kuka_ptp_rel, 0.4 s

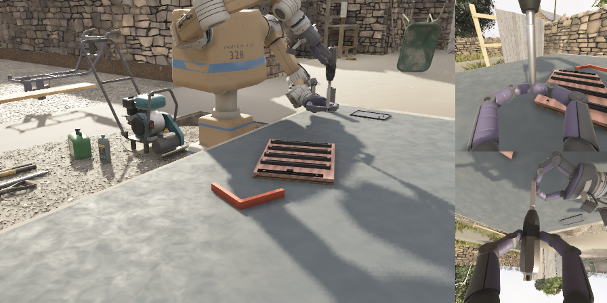R joints 111 35 -82 95 -66 5 16, 526 -124 1027, 44 49 -75, -76 64 -3, 22, tips 0 -20 146, 0 19 145. L joints 41 2 -75 77 26 -16 124, 533 -120 876, 77 -64 0, -64 -77 0, 1, tips 0 10 130, 0 -8 130. Torso joints 404. Base. Camera 1091 -1410 1196, -57 75 -33, 79 61 0

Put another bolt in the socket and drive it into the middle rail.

R: PTP_REL {A1 0.13, A2 0.07, A3 0.03, A4 -0.11, A5 -0.10, A6 0.17, A7 -0.11}
R: GRIP(7.1)
L: PTP_REL {A1 -0.41, A2 1.77, A3 -2.33, A4 2.14, A5 2.21, A6 -0.51, A7 0.31}
L: GRIP(14.6)
L: SET_thumb({thumb_x 0.0, thumb_y 2.9, thumb_z -0.1})
L: SET_index({index_x 0.0, index_y -2.2, index_z -0.1})
